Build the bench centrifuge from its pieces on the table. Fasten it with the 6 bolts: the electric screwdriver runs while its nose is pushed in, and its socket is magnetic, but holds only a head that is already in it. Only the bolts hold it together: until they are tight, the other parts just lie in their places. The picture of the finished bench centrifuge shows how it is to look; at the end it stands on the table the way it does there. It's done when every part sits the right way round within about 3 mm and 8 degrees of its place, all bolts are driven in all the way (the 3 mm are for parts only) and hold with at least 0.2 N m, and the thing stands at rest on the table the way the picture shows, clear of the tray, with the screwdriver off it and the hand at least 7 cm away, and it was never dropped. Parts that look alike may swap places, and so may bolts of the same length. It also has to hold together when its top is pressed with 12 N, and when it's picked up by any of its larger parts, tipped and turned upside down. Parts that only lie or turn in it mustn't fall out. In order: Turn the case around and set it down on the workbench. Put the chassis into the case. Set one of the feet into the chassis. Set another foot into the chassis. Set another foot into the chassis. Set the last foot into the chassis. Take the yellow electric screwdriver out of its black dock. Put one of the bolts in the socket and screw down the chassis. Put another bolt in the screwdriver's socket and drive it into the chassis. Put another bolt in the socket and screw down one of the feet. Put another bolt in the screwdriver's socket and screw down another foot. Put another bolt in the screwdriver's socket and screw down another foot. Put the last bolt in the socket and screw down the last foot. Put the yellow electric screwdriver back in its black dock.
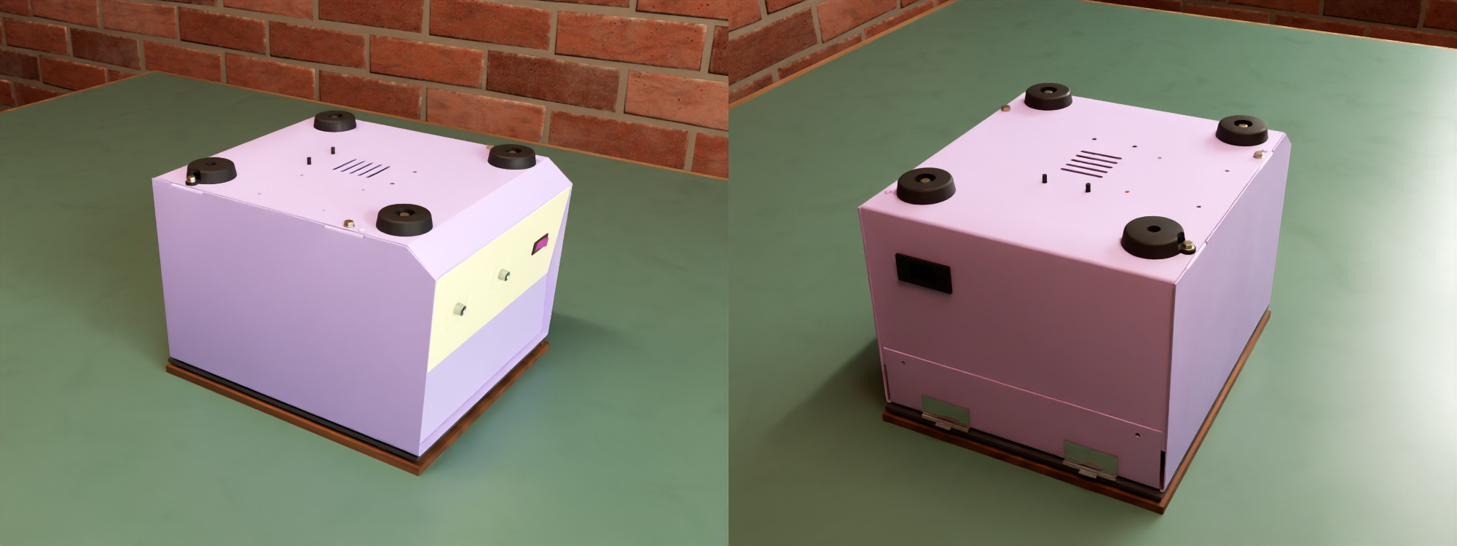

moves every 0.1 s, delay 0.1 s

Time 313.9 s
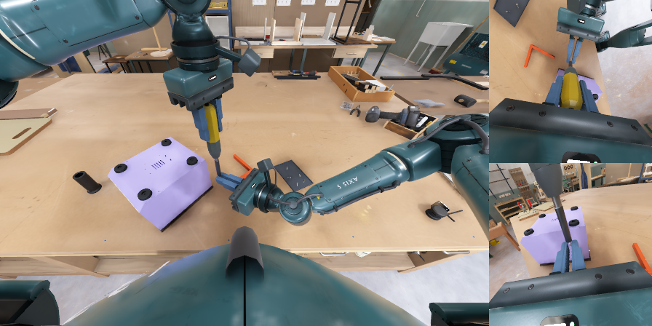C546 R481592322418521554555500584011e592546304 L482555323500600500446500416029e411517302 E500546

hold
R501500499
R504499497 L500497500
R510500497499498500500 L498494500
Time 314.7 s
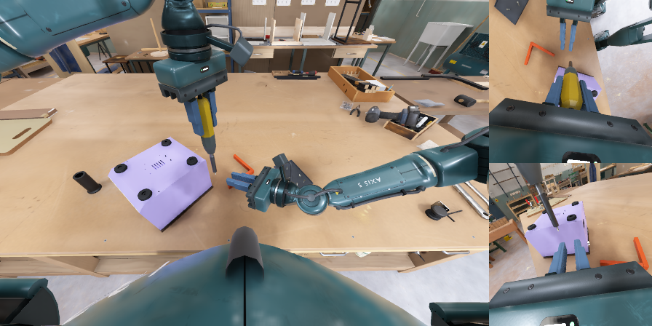C546 R490594322413524543545507589019e603545298 L479552324500600500446501416029e410515300 E500546

R522509508491489498497 L474499507
R525512510490491495500 L473500507e481498487
R530516512489493490500 L472499508e480493484
R530514510488492489500 L470499508
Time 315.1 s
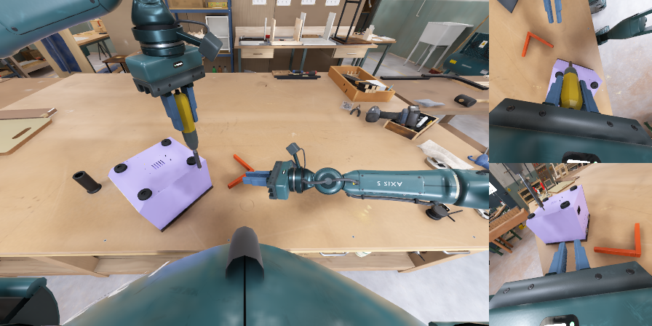C546 R501599326410535527534518592016e615555284 L467551327500600500446500416029e402515296 E500546

R533514511486493487500e505500493 L465499509
R538517513484496483500 L458499511
R539519514484499479500 L456498511e478506483
R538520514485502477504 L456498511
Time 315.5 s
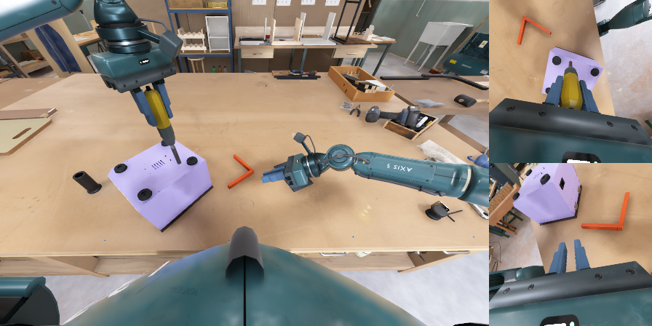C546 R517606332419558510533530590016e618556281 L451551331501600500446501416029e393517289 E500546

R536519513487505476500 L456498512
R536519513488508476500 L456499513
R533518513489510476497 L456499512
R532517513490512476500 L455499512e488503486
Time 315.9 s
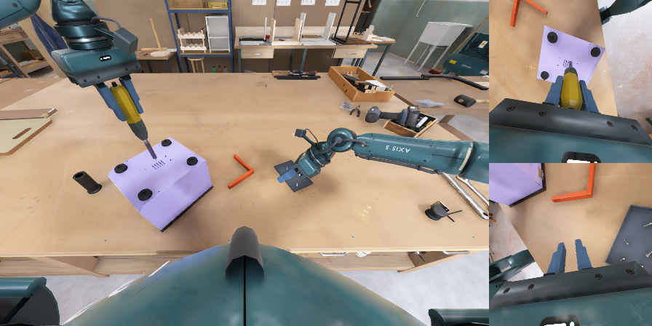C546 R533614337444583502551532580020e616547286 L432551336501600500446500416029e385520283 E500546

R531517512492513477500 L456499512
R530518511494514477500 L457500511
R528519509495516478500 L462502510
R524519508496517479500 L468504509
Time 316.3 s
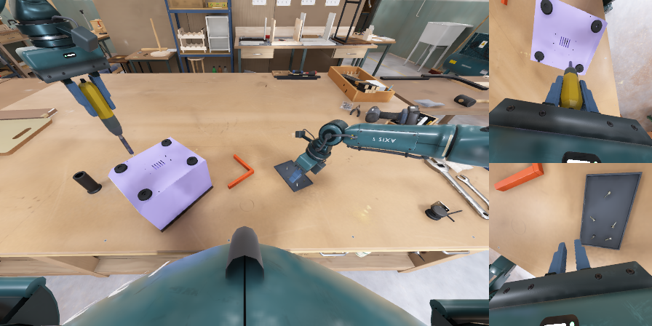C546 R546621342475597500575519564017e610542292 L413552341501600500446500416029e381522278 E500546

R520517506496514482500 L477504506
R515513505497511486500 L484503504
R509508503499507491500 L492501502
hold
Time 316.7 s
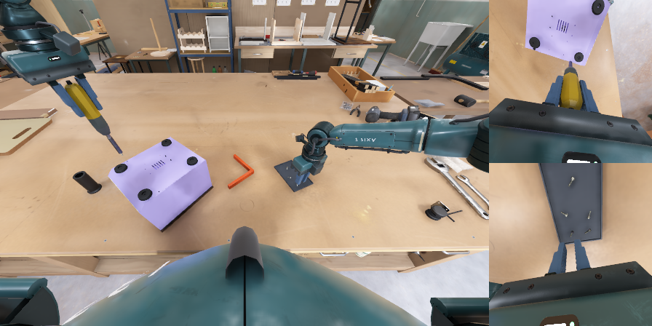C546 R553627345499600498588502547017e603541298 L404553343501600500446500416029e379524276 E500546

L500499500
hold
hold
hold
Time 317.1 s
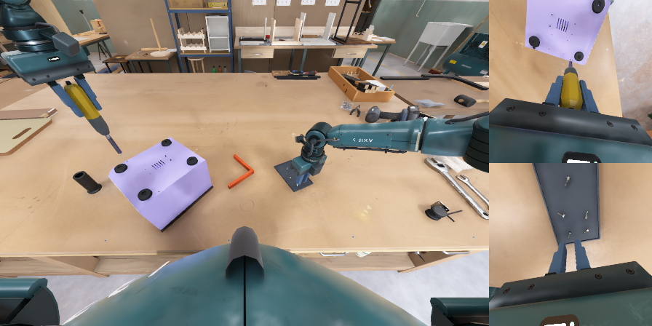C546 R554628345501600498589500546017e602541299 L404554343500600500446500416029e379524276 E500546

hold
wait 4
L501501500
L501503500
L501504500
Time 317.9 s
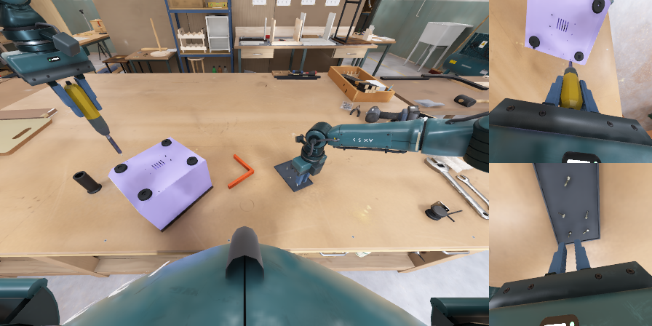C546 R554628345501600498589500546017e602541299 L404554343500600500446500416029e379524276 E500546

L500504500
L500504500
L500505500
L501505500
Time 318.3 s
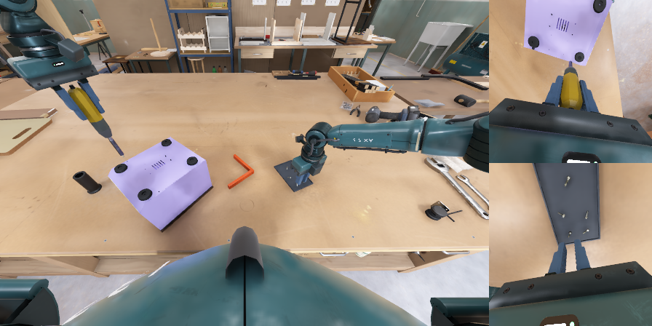C546 R554628345501600498589500546017e602541299 L404556343500600500446500416029e379525276 E500546

L501504500
L500504501
L500504501
L500504500
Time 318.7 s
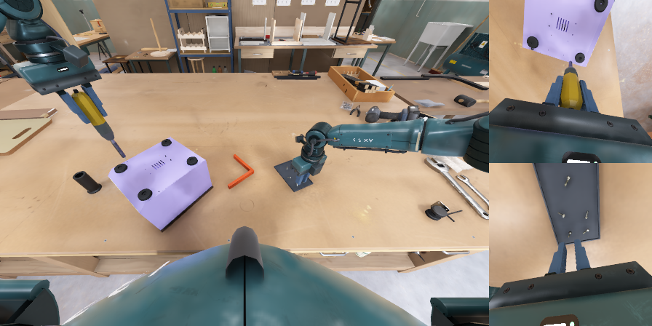C546 R554628345501600498589500546017e602541299 L404558344500600500446500416029e379526276 E500546

L500502500
L500501500
L501501500
L501501499
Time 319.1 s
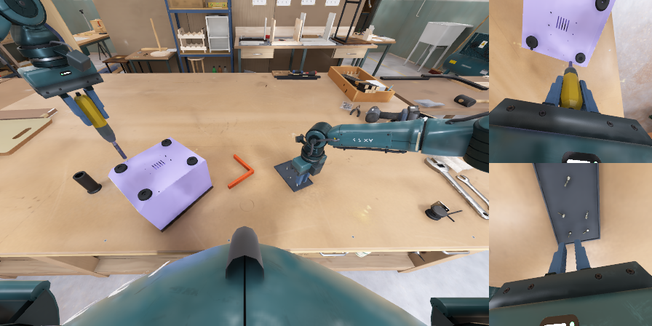C546 R554628345501600498589500546017e602541299 L404560344500600500446500416029e378527276 E500546

L500499500
L500499500
hold
hold
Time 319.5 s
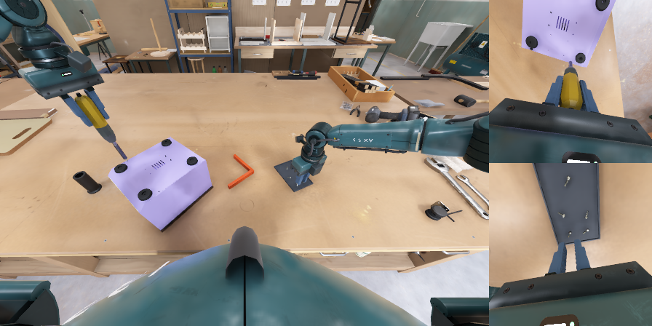C546 R554628345501600498589500546017e602541299 L404560344500600500446500416029e378527276 E500546

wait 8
L499499499
L498500498
L500500499
L503501500
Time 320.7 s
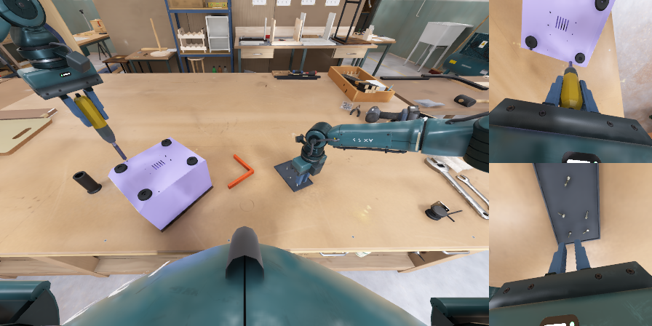C546 R554628345501600498589500546017e602541299 L404560343501600500446501416029e378527275 E500546

L502501501
L499500502
L498500500
L499500497
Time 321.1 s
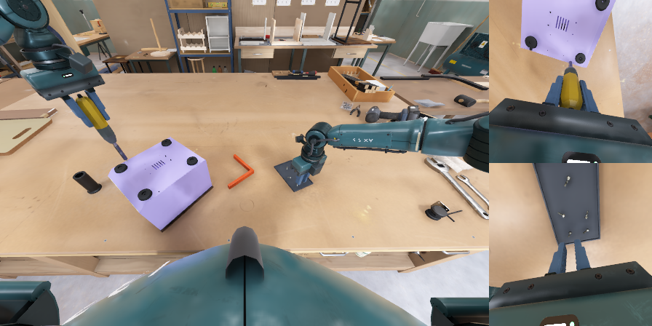C546 R554628345501600498589500546017e602541299 L404561344500600500446500416029e378527276 E500546

L501500498
L502500502
L502501503
L500501500
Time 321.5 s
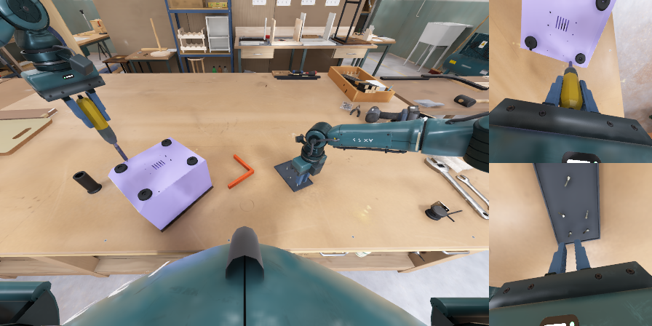C546 R554628345501600498589500546017e602541299 L404562344500600500446500416029e378527276 E500546

hold
L499500499
hold
L500500500
hold
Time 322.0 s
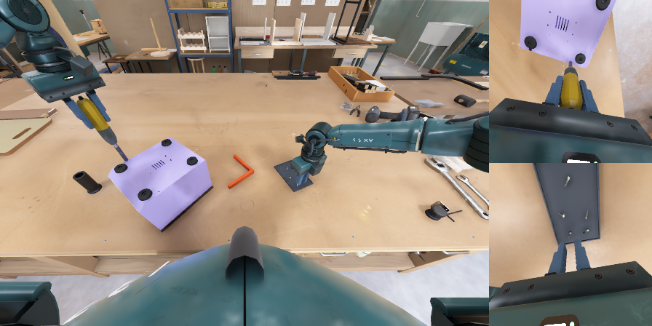C546 R554628345501600498589500546017e602541299 L404562344500600500446500416029e378528276 E500546

hold
Le503529510
hold
L499502500
L500504500e498500498
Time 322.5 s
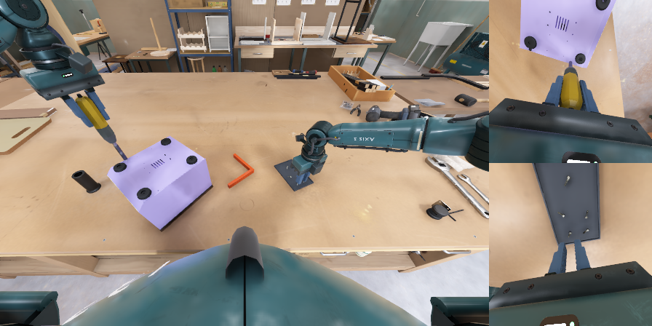C546 R554626345501600498589500546017e602540299 L404561344500600500446500416029e379533278 E500546

Re500500500 L500506500
L500507500e498497496
hold
hold
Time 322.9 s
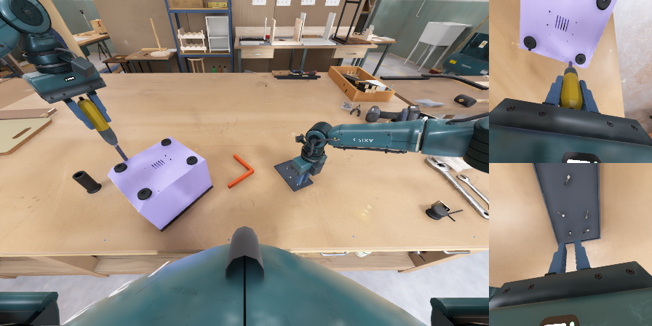C546 R554627345501600498589500546017e602541299 L404562344500600500446500416029e378533278 E500546

hold
hold
hold
hold
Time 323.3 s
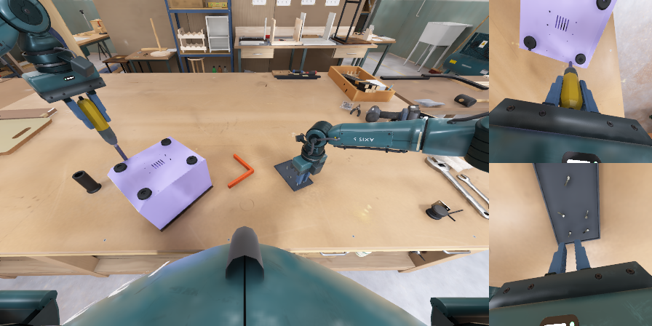C546 R554627345501600498589500546017e602540299 L404562344500600500446500416029e378533277 E500546

hold
hold
L500505500
hold
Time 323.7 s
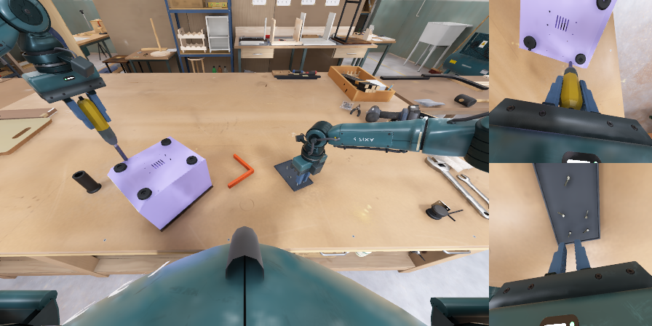C546 R554627345501600498589500546017e602540299 L404562344500600500446500416029e378533277 E500546

hold
hold
hold
hold
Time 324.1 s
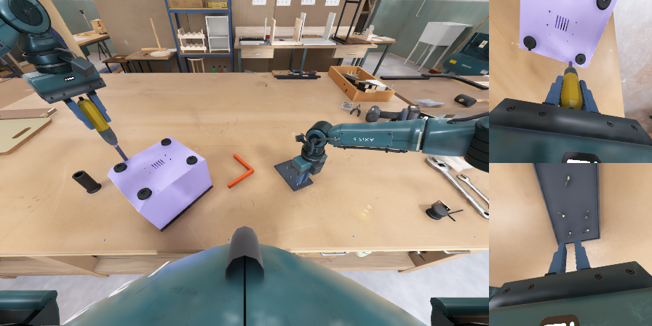C546 R554627345501600498589500546017e602540299 L404562344500600501446500416029e378533277 E500546

hold
hold
hold
hold
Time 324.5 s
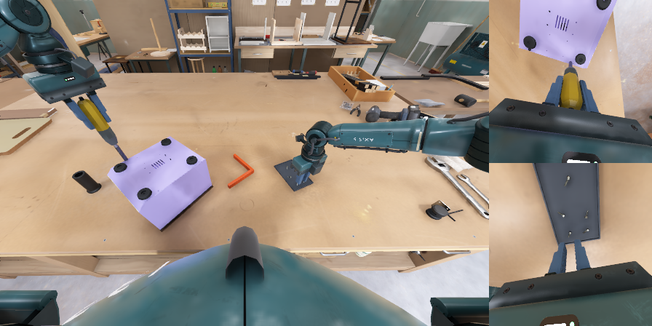C546 R554627345501600498589500546017e602540299 L404562344500600501446500416029e378533277 E500546

L500505501
hold
hold
hold
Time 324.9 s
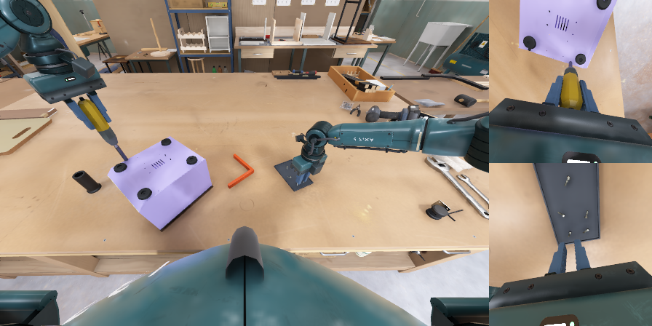C546 R554627345501600498589500546017e602540299 L404563344500600500446500416029e378533277 E500546

hold
hold
L500505500
hold
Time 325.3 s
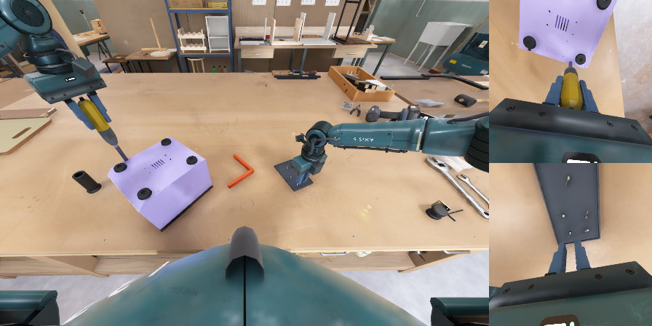C546 R554627345501600498589500546017e602540299 L404563344500600500446500416029e378533277 E500546

L500505501
hold
hold
L500505500
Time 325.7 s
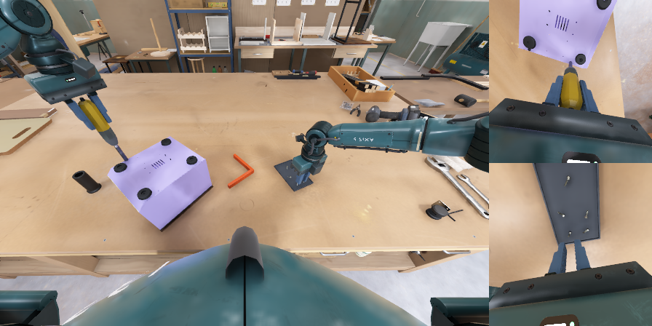C546 R554627345501600498589500546017e602540299 L404563344500600500446500416029e378533277 E500546

hold
hold
hold
hold
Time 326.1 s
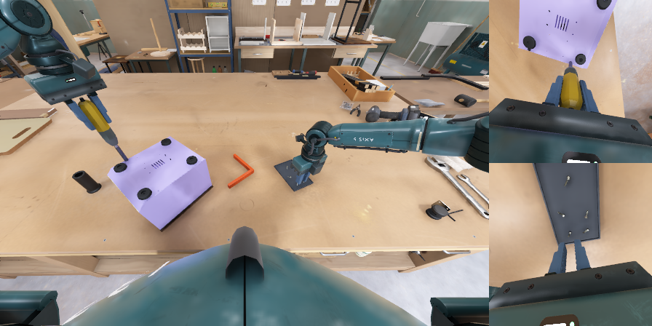C546 R554627345501600498589500546017e602540299 L404563344500600500446500416029e378533277 E500546

hold
L500505500
hold
L500505500
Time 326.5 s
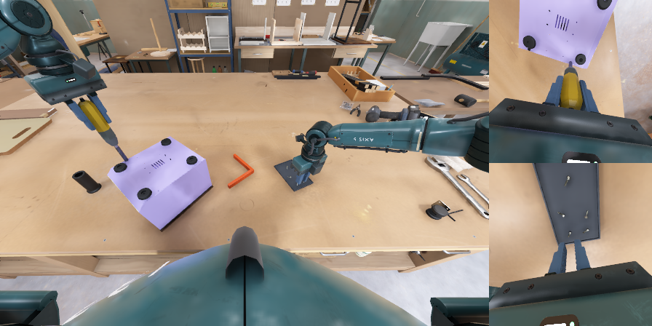C546 R554627345501600498589500546017e602540299 L404563344500600500447500415029e378533277 E500546

L500504500
hold
hold
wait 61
R500501501500502500500
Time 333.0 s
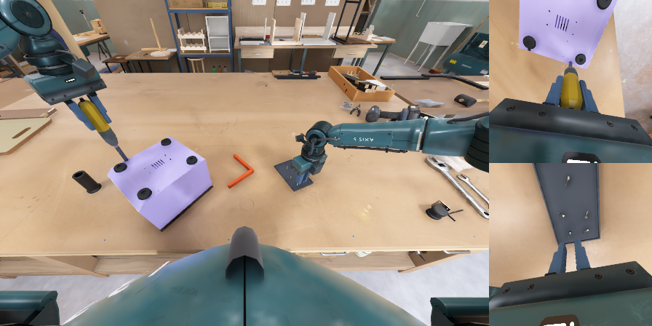C546 R554627345501600498589500546017e602540299 L404563344500600501446500416029e378533277 E500546

R499502501500505500500
R499504501500509500500
R499505502500513500500
R499506503500516500503
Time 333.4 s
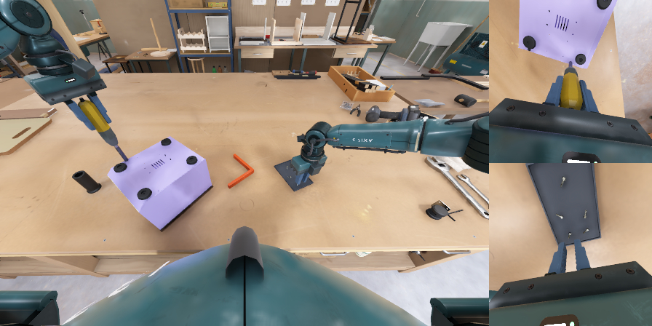C546 R553628345500600498593500537017e602541299 L404563344500600501446501416029e378533277 E500546

R498506503500517500500
R498507502500517500497
R498507502500517500500
R498507503500514500496
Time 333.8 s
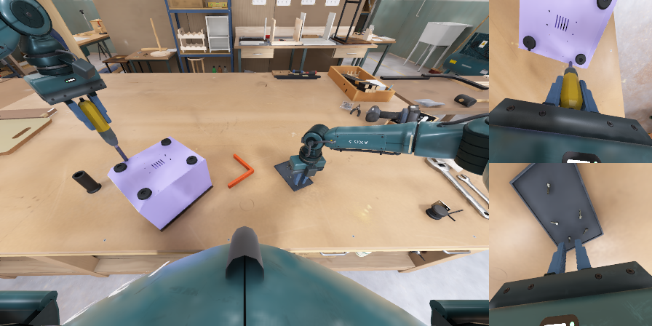C546 R552631346500600498599500513017e601543300 L404563344500600501446500416029e378533277 E500546

R499506503500510500500
R500506502500507500500
R500507501
R500506500
